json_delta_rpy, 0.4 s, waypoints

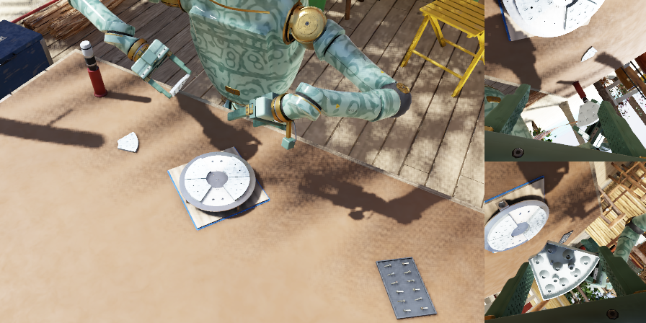R 414 -24 224, -2 88 -47, -86 23 46, 78. L 441 213 214, 2 -79 -61, 68 -44 59, 82. Base. Camera 1157 625 976, -57 -34 -75, -51 86 0

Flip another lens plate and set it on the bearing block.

{"right": {"position": {"x": 14.6, "y": 46.1, "z": 39.8}, "rotation": {"roll": 14.1, "pitch": 15.3, "yaw": -3.1}, "grip": 0.65}, "left": {"position": {"x": 5.5, "y": -51.3, "z": 41.1}, "rotation": {"roll": -20.0, "pitch": -6.9, "yaw": -1.5}}, "base": {"forward": 0.4, "left": 0.0, "turn_left": 0.0}}
